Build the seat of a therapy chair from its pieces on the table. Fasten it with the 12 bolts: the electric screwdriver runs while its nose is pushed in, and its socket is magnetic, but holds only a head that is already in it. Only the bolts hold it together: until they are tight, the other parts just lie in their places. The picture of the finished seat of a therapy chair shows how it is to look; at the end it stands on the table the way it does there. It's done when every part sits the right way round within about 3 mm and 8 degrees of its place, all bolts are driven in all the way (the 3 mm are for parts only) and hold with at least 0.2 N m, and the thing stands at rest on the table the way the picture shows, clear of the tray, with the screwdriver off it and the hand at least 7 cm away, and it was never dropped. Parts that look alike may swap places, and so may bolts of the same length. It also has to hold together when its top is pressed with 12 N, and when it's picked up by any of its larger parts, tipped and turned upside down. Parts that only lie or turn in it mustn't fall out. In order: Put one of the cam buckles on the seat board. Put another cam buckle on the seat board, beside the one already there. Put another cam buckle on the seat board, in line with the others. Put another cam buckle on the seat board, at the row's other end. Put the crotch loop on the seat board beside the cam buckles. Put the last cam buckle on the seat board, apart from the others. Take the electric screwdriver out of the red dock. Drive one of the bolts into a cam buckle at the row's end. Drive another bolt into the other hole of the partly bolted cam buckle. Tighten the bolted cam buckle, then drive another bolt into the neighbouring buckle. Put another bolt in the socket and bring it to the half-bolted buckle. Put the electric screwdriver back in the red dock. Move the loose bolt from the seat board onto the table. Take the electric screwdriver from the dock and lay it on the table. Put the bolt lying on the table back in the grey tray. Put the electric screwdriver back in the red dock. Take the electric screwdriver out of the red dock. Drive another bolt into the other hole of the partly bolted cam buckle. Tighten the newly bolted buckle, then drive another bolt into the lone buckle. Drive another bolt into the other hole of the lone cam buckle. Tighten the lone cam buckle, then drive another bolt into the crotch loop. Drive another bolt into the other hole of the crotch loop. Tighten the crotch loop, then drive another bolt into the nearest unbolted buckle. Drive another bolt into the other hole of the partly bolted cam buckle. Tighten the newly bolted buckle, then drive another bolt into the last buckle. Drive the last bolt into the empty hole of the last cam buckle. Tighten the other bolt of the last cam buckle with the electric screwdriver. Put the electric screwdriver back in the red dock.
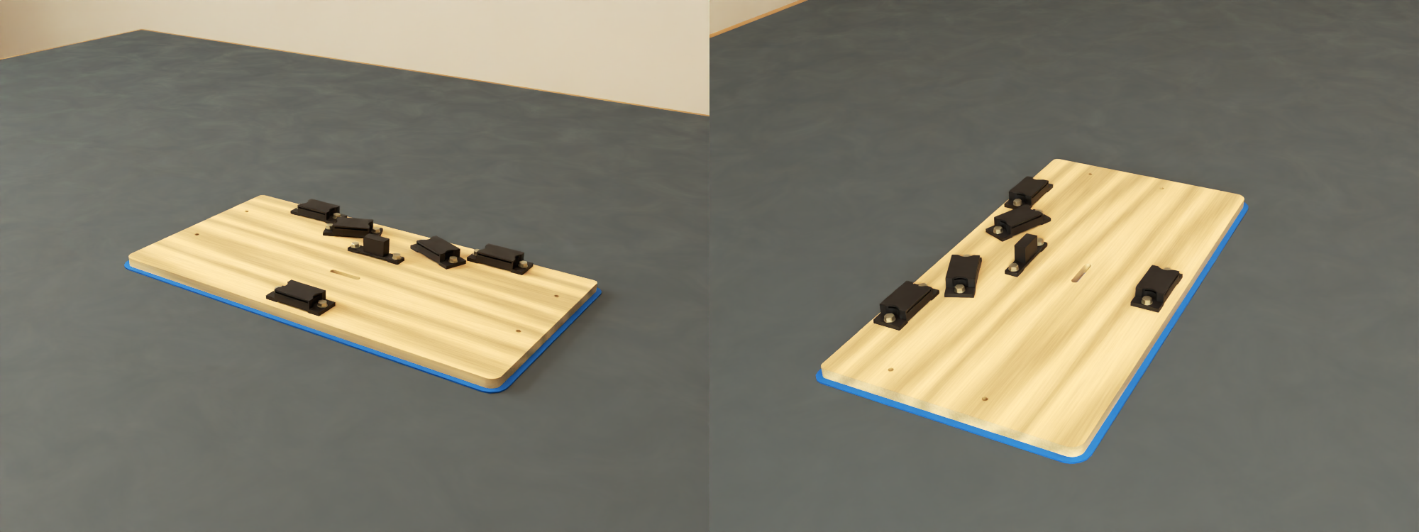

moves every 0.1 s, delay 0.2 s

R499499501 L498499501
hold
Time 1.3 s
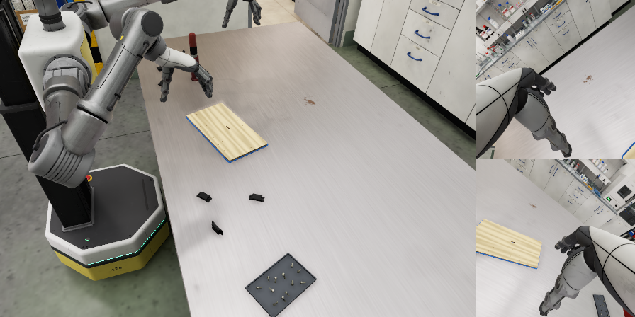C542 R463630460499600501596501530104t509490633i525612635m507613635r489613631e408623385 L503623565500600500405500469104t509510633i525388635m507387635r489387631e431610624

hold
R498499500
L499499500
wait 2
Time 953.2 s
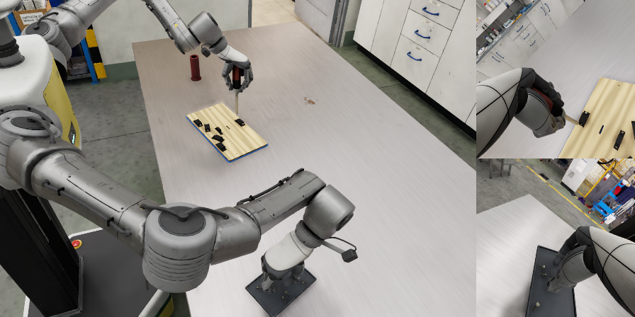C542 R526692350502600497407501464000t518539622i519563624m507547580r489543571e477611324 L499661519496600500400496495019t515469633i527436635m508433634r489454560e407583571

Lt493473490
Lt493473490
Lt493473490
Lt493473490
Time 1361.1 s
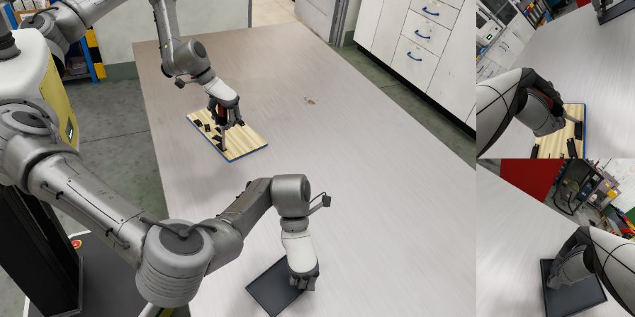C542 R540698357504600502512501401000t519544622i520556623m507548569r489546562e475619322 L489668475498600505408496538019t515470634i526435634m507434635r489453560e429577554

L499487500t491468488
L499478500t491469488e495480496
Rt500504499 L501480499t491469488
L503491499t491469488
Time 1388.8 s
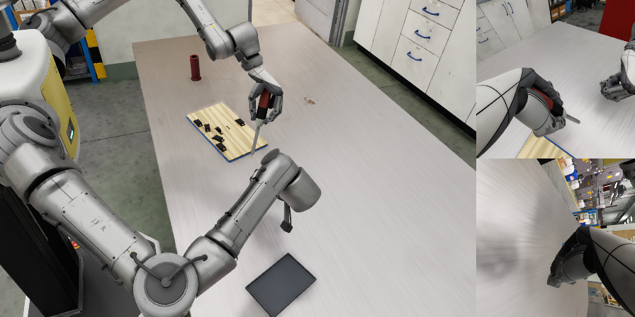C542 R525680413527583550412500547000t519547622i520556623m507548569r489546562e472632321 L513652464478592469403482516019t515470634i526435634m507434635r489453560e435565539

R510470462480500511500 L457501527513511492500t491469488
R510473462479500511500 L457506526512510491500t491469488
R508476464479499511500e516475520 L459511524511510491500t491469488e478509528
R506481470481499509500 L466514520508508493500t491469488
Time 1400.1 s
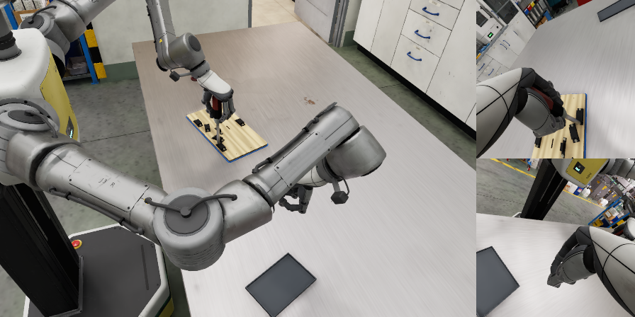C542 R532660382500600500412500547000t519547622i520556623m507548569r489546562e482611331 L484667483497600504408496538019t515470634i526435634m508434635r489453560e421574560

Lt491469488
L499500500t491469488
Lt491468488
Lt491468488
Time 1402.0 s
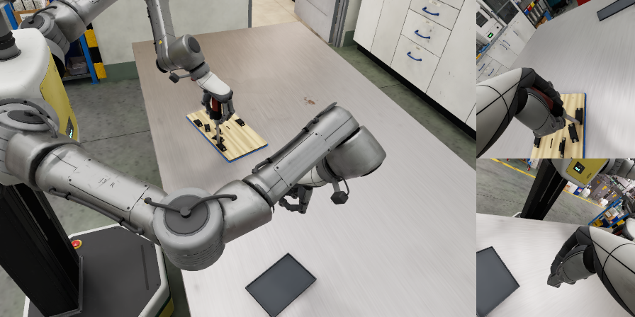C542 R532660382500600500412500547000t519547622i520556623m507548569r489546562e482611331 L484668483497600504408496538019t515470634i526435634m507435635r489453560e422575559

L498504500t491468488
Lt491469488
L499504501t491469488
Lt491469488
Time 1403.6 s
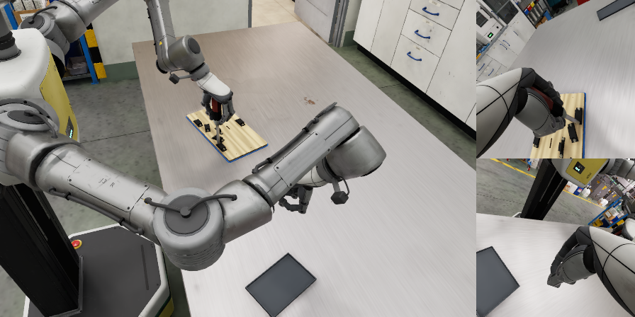C542 R532660382500600500412500547000t519547622i520556623m507548569r489546562e482611331 L484668483497600504408496538019t515470634i526435634m507435635r489453560e422576560

Lt491469488
Lt491469488
Lt491469488
Lt491469488
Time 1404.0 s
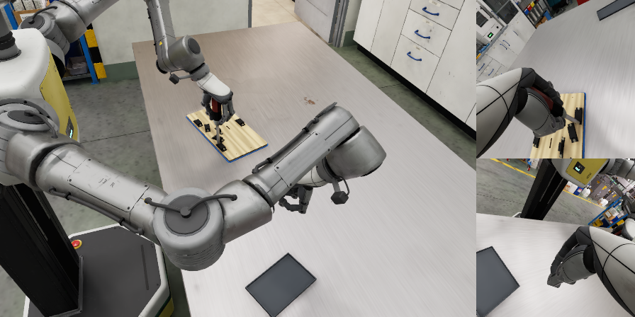C542 R532660382500600500412500547000t519547622i520556623m507548569r489546562e482611331 L484668483497600504408496538019t515470634i526435634m507435635r489453560e422576560

Lt491469488
Lt491469488
Lt491469488
Lt491469489
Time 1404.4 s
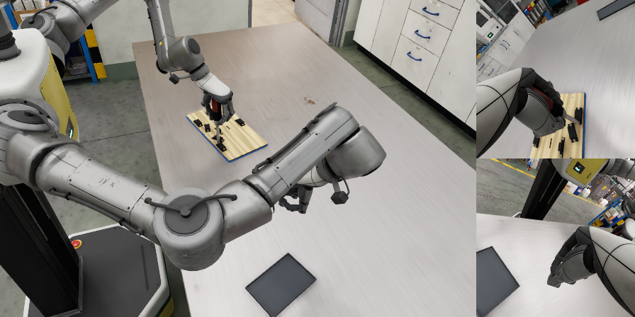C542 R532660382500600500412500547000t519547622i520556623m507548569r489546562e482611331 L483669483497600504408496538019t515470634i526435634m507435634r489453560e422576560

Lt491469489i498513495
Lt491469488
L498500500t491468488
L498498500t491468488
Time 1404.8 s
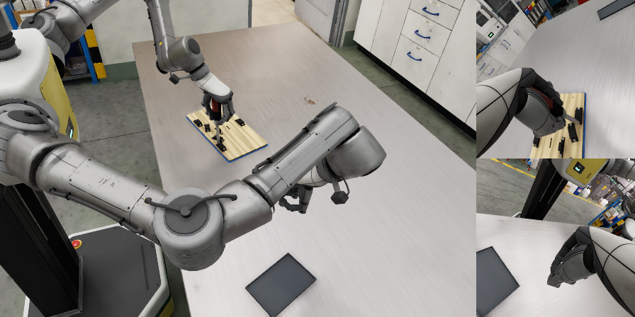C542 R532660382500600500412500547000t519547622i520556623m507548569r489546562e482611331 L484669483498600504407496538020t515471634i525435634m507435634r489453560e422577560

L498498500t491468488e500497498
L498499500t491468488
Lt491468488
Lt491468488
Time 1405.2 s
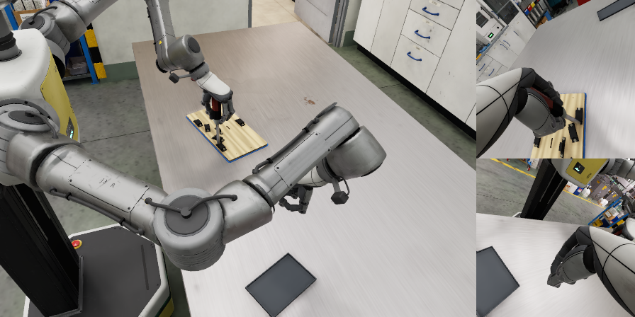C542 R533661382500600499412500547000t519547622i520556623m507548569r489546562e482611331 L483668483498600504408496538020t515471634i526435634m507434635r489453560e422575559

Lt491468488
Lt491468488
Lt491468488m499512494
Lt491468488
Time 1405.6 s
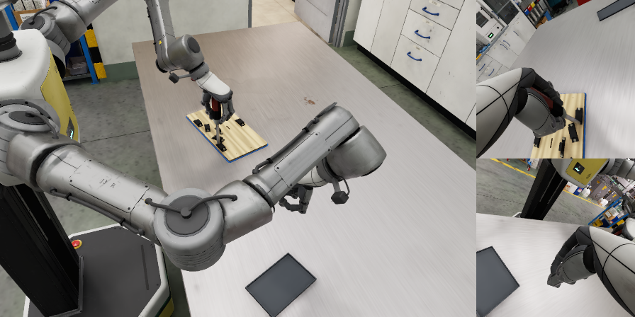C542 R533660382500600500412500547000t519547622i520556623m507548569r489546562e482611331 L483668483498600504408496538020t515471634i526435634m507434635r489453560e422575559

Lt491468488
Lt491468488
Lt491468489
Lt491468489
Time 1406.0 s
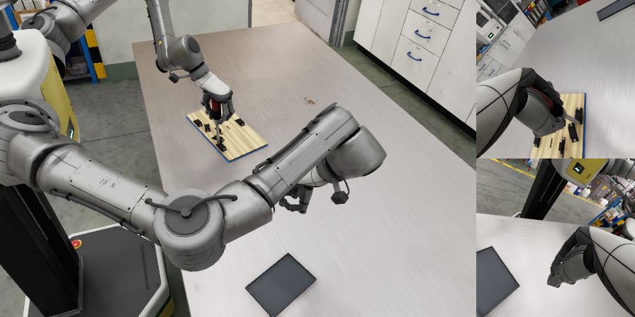C542 R533660382500600499412500547000t519547622i520556623m507548569r489546562e482611331 L483668483498600504408496538020t515471634i526435634m507434634r489453560e422575559

Lt491468489
Lt491468488
Lt491468488
Lt491468488
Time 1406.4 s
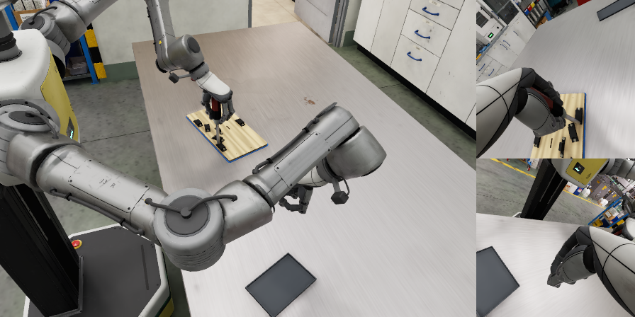C542 R532660382500600499412500547000t519547622i520556623m507548569r489546562e482611331 L483668483498600504408496538020t515470634i526435634m507434634r489453560e422575559

Lt491468488
Lt491468488
Lt491468488
Lt491468488
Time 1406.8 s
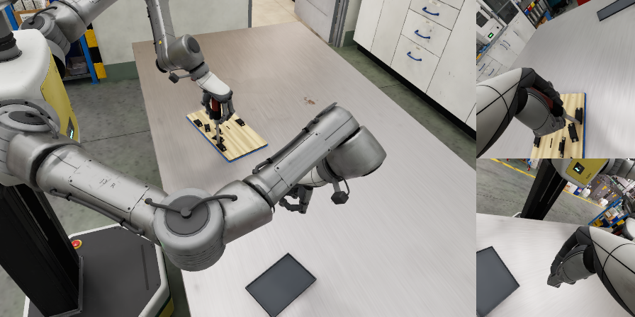C542 R532660382500600500412500547000t519547622i520556623m507548569r489546562e482611331 L483668483498600504408496538020t515470634i526435634m507434634r489453560e422575559

Lt491468488
Lt491468488
L499493500t491468488
L499481500t491468488
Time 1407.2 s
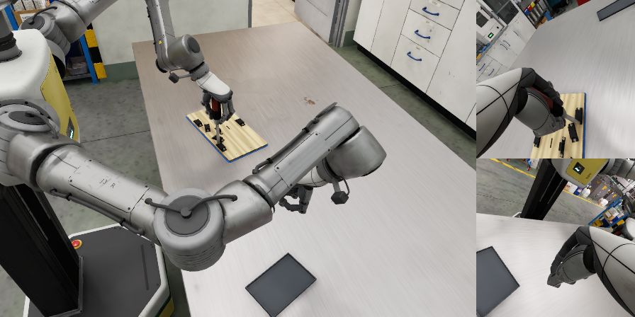C542 R532660382500600500412500547000t519547622i520556623m507548569r489546562e482611331 L483668483498600504408496538020t515470634i526435634m507434634r489453560e422575559

L500477501t491468488
L501486503t491468488
L502495504t491468488
Lt491468488
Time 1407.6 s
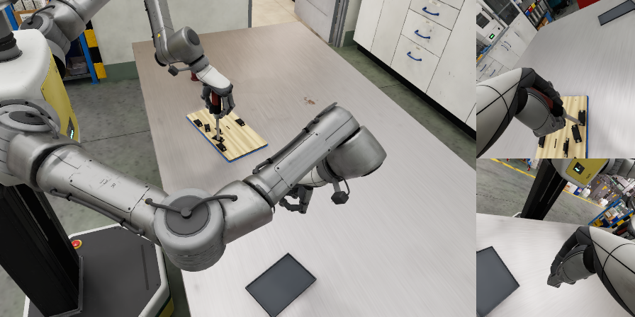C542 R532660381500600500412500547000t519547622i520556623m507548569r489546562e482611331 L484661483497600504408496538020t515470634i526435634m507434634r489453560e419570559

Lt491468488
Lt491468488
Lt491468488
Lt491468488
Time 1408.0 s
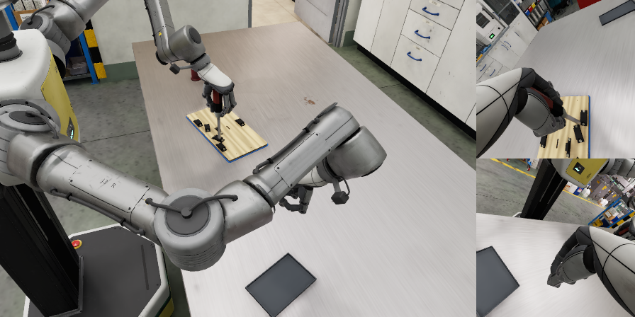C542 R533661382500600499412500547000t519547622i520556623m507548569r489546562e482611331 L484661484497600504408496538020t515470634i526435634m507434634r489453560e419570559

Lt491468488
Lt491468488
Lt491468488
Lt491468488
Lt491468488
Lt491468488
Lt491468488
Lt491468488
Lt491468488
Lt491468488
Lt491468488
Lt491468488
Lt491468488
Lt491468488
Lt491468488
Lt491468488m499512495
Lt491468488
Lt491468488
Lt491468488
L501499496t491468488
L504501490t491468488
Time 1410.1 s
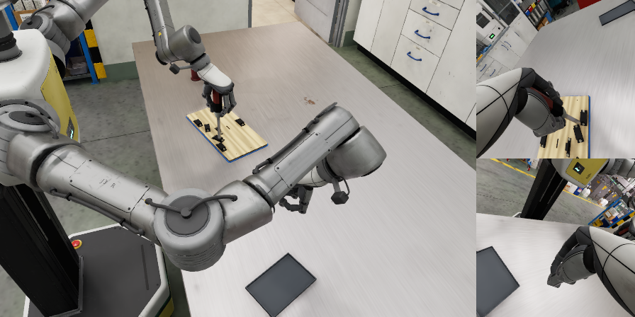C542 R533661382500600500412500547000t519547622i520556623m507548569r489546562e482611331 L484661484497600504408496538020t515470634i526434634m507434635r489453560e419570559

L506503484t491468488e517503487
L508505480t491468488
L507506484t491468488
L503507492t491468488
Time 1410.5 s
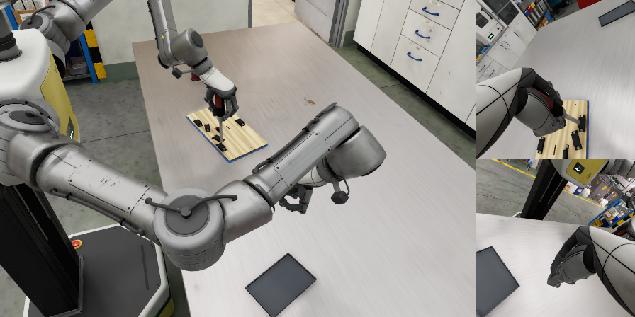C542 R533660382500600499412500547000t519547622i520556623m507548569r489546562e482611331 L488663478497600504408496538020t515470634i526434634m507434635r489453560e425571554

L500505498t491468488
L499503500t491468488
L498502501t491468488
L498503500t491468488
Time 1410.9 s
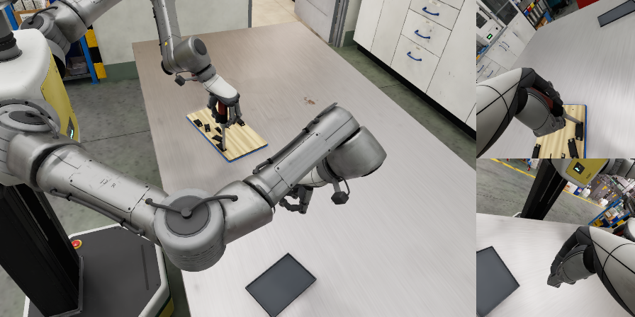C542 R532660382500600499412500547000t519547622i520556623m507548569r489546562e482611331 L489666475497600504408496538020t515470634i526434634m507434635r489453560e428574553

L499503500t491468488
L499504501t491468488i498512496m500512495
L499505501t491468488
L498505501t491468488
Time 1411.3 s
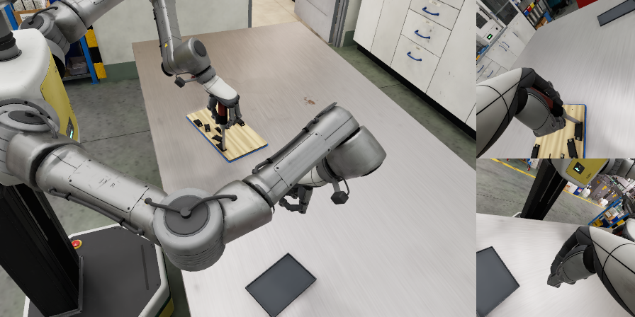C542 R532660382500600500412500547000t519547622i520556623m507548569r489546562e482611331 L489667475497600504408496538020t515470634i526435634m507434634r489453560e429575553

L498505500t491468488
L498504500t491468488
Lt491468488
L498504501t491468487
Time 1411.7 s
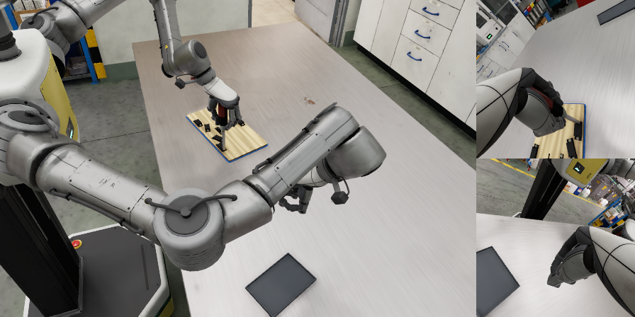C542 R532660382500600500412500547000t519547622i520556623m507548569r489546562e482611331 L489668475497600504408496538020t515471634i526435634m507434634r489453560e429576553

Lt491468487
L499504501t491468488
Lt491468488
Lt491469488m499511495
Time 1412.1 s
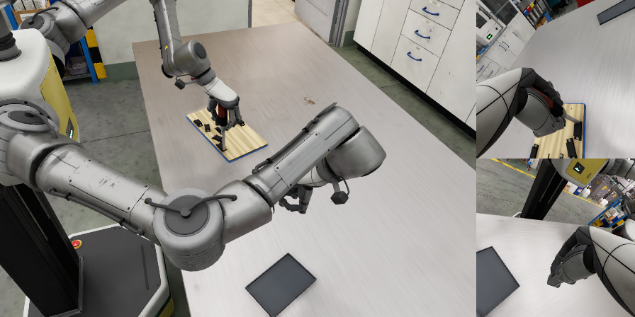C542 R532660382500600500412500547000t519547622i520556623m507548569r489546562e482611331 L489668475498600504408496538020t515471634i526435634m507434634r489453560e429576553

Lt491468488
Lt491468488
Lt491468488
Lt491468488
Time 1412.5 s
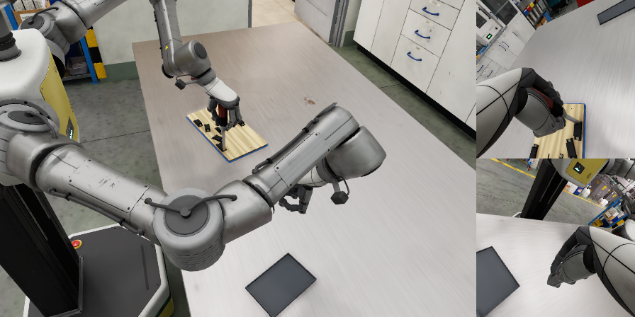C542 R532660382500600500412500547000t519547622i520556623m507548569r489546562e482611331 L489668475497600504408496538020t515471634i526435634m507434634r489453560e429576553

L498503501t491468488
Lt491468488
Lt491468488
Lt491468488
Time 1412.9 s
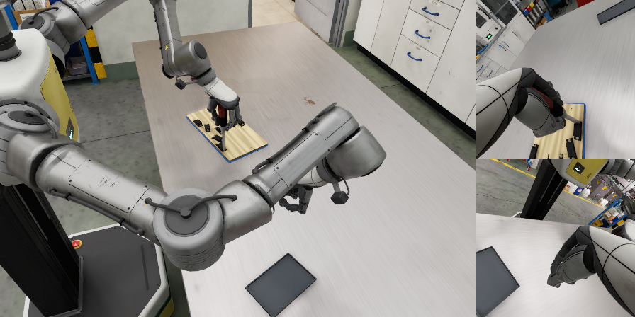C542 R532660382500600500412500547000t519547622i520556623m507548569r489546562e482611331 L489669475497600504408496538020t515471634i526435634m507434634r489453560e429576553

Lt491468488
Lt491468488
Lt491469488m500512495
Lt491468488
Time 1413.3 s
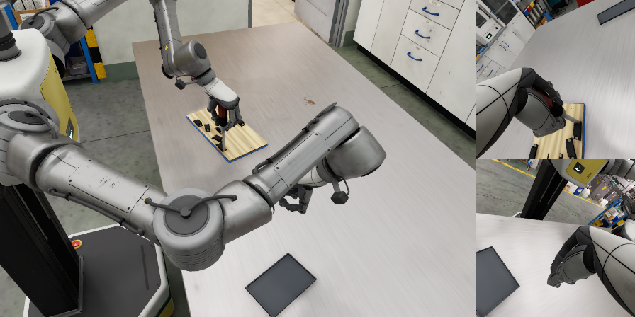C542 R532660382500600500412500547000t519547622i520556623m507548569r489546562e482611331 L489669475497600504407496538019t515470634i526435635m506434634r489453560e429576553

Lt491468488
Lt491468488m500511495
Lt491468488
Lt491468488
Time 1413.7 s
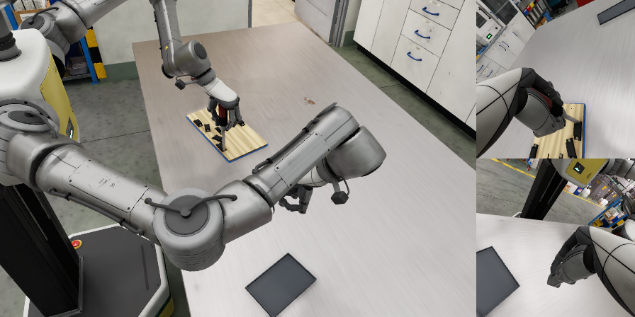C542 R532660382500600500412500547000t519547622i520556623m507548569r489546562e482611331 L489669475497600504408496538019t515470634i526435634m507434634r489453560e429576553

Lt491468488
Lt491468488
L498501500t491468488
L498499500t491468488
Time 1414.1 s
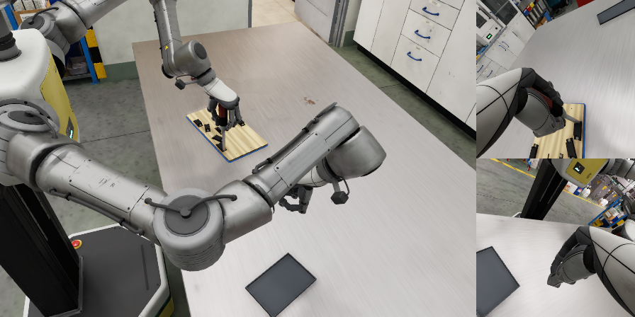C542 R532660382500600500412500547000t519547622i520556623m507548569r489546562e482611331 L489669475497600504408496538020t515470634i526435634m507434634r489453560e429576553

L498498501t491468488
L499498501t491468488e500498499
Lt491468488
Lt491468488
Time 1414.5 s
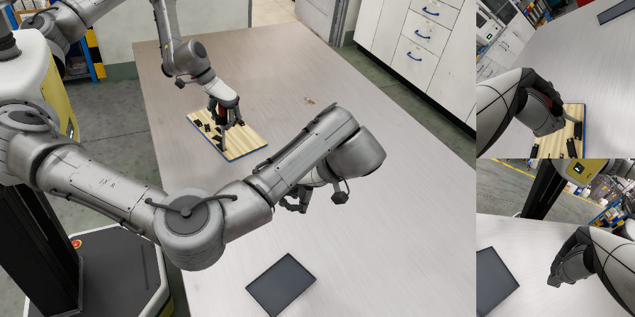C542 R533661382500600499412500547000t519547622i520556623m507548569r489546562e482611331 L489668476497600504408496538020t515470634i526435635m507434634r489453560e429575553

Lt491468488m499511496
Lt491468488
Lt491468488
Lt491468488m500512495
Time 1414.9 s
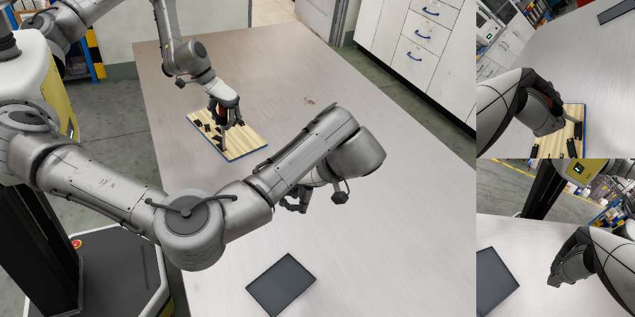C542 R533660382500600500412500547000t519547622i520556623m507548569r489546562e482611331 L489668476497600504408496538020t515470634i526435635m507434635r489453560e429575553

Lt491469488
Lt491469488
Lt491468488
Lt491468488
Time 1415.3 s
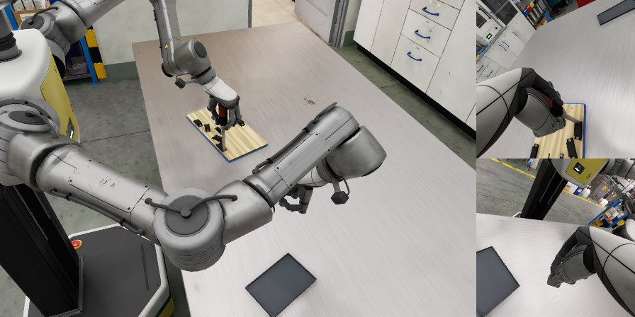C542 R533660382500600500412500547000t519547622i520556623m507548569r489546562e482611331 L489668476497600504408496538020t515470634i526435635m507434635r489453560e429575553

Lt491468488
Lt491468488
Lt491468488
Lt491468488
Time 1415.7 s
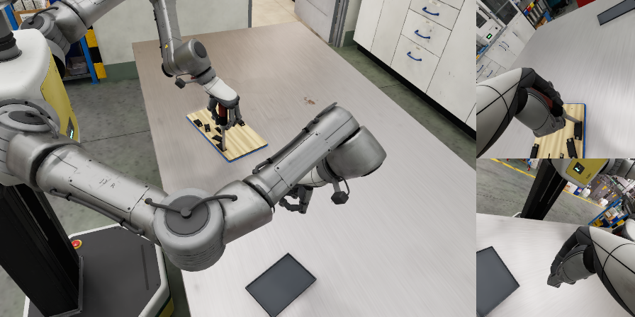C542 R533660382500600500412500547000t519547622i520556623m507548569r489546562e482611331 L489668476497600504408496538020t515470634i526435635m507434635r489453560e429575553

Lt491468488
Lt491468488
Lt491468488
Lt491468488
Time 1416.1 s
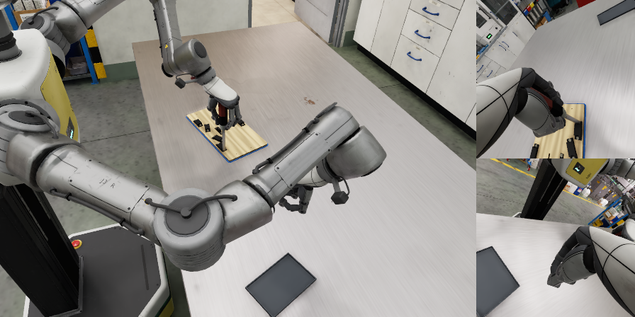C542 R533660382500600500412500547000t519547622i520556623m507548569r489546562e482611331 L489668476497600504408496538020t515470634i526435635m507434635r489453560e429575553

Lt491468488
Lt491469488
L498493500t491469488
L498481500t491468488
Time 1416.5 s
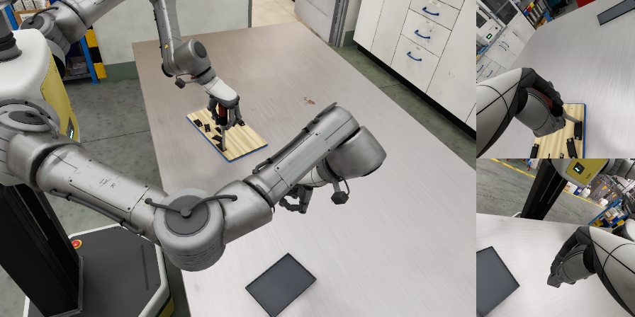C542 R533660382500600500412500547000t519547622i520556623m507548569r489546562e482611331 L489668476497600504408496538020t515470634i526435635m507434635r489453560e429575553

L500477500t491469488
L503486499t491469488
L503496499t491469488
L502499500t491469488
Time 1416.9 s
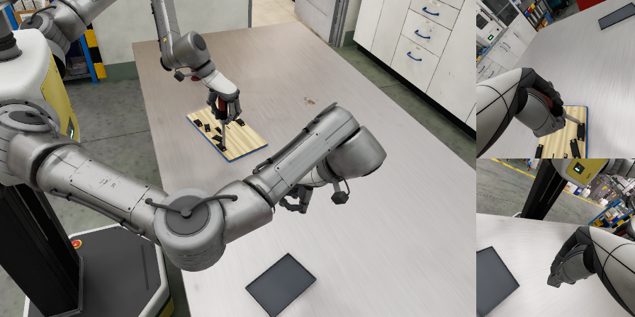C542 R532660381500600500412500547000t519547622i520556623m507548569r489546562e482611330 L489661475497600504408496538020t515470634i526435635m507434635r489453560e427570552

Lt491469488
Lt491469488
Lt491469488
Lt491469488
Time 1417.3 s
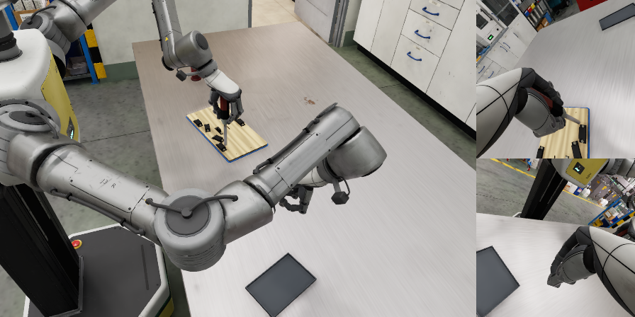C542 R533661382500600499412500547000t519547622i520556623m507548569r489546562e482611331 L490662475497600504408496538020t515470634i526435635m507434635r489453560e427570552

Lt491469488
Lt491469488
Lt491469488
Lt491469488
Lt491469488
Lt491469488
Lt491469488
Lt491469488
Lt491469488
Lt491469488
Lt491469488
Lt491469488
Lt491469488
Lt491469488
Lt491469488
Lt491469488
Lt491469488
Lt491469488i497513495
Lt491469488
Lt491469488
Lt491469488
Lt491469488
Lt491469488i498513495
Lt491469488
Lt491469488
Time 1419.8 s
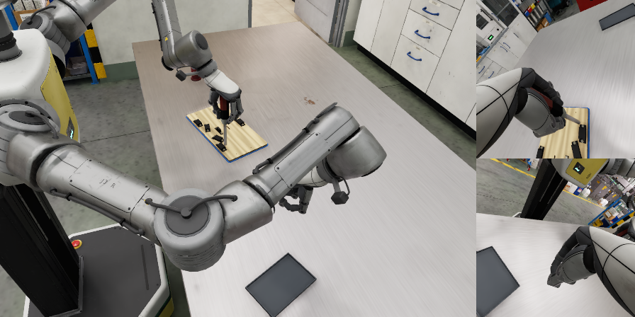C542 R533661382500600500412500547000t519547622i520556623m507548569r489546562e482611331 L490662475497600504408496538020t515470634i526435635m507434635r489453560e427570552

Lt491469488i497512495
Lt491469488
Lt491469488
Lt491469488
Lt491469488
Lt491469488
Lt491469488
Lt491469488
Lt491469488
Lt491469488
Lt491469488
Lt491469488
Lt491469488
Lt492469489
Lt492469489
Lt492469489
Lt492469488
Lt492469488
Lt492469488
Lt492469489
Lt492469489
Lt492469489
Lt492469488
Lt492469488
Lt492469488
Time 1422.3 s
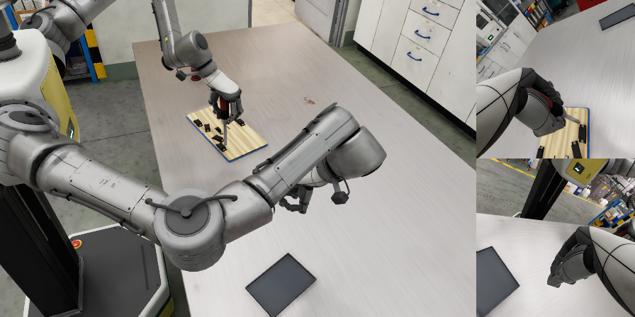C542 R533661382500600500412500547000t519547622i520556623m507548569r489546562e482611331 L490662475497600504408496538020t515470634i526435634m507434635r489453560e427570552

Lt492469488
Lt492469488
Lt492469488
Lt492469488
Lt492469488
Lt492469488
Lt492469488
Lt492469488
Lt492469488
Lt492469488
Lt492469488
Lt492469488
Lt492469488
Lt492469488
Lt492469488
Lt492469488
Lt492469488
Lt492469488
Lt492469488
Lt492469488
Lt492469488
Lt493469488
Lt493469488
Lt493469488
Lt493469488
Lt493469488
Lt493469488
Lt493469488
Lt493469488
Lt493469488
Lt493469488
Lt493469488
Lt493469488
Lt493469488
Lt493469488
Lt493469488
Lt493469488
Lt493469488
Lt493469488
Lt493469488
Lt493469488
Lt493469488
Lt493469488
Lt493469488
Lt493469488
Lt493469488
Lt493469488
Lt493469488
Lt493469488
Lt493469488
Lt493469488
Lt493469488
Lt494469488
Lt494469488
Lt494469488
Lt494469488
Lt494469488
Lt494469488
Lt494469488m499513494
Lt494469488
L499495501t494469488
L499491501t494469488
L499487506500497500500t494469488i497513495e495489498
L501483514500494500500t494469488
L503480527500488500500t494469488
L504479538500482499500t494469488e481486509
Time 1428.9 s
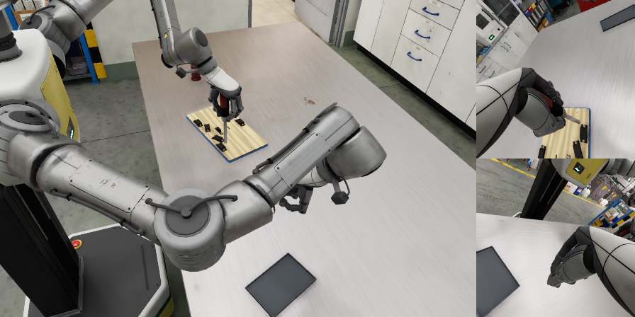C542 R533661382500600500412500547000t519547622i520556623m507548569r489546562e482611331 L490658477497600504406496535019t515470634i526435634m507434635r489453560e424566552

L504481545500480500500t494469488
L503482548501479500500t494469488
L500484550501478500500t494469488
L499484551501478500500t494469488e478493510
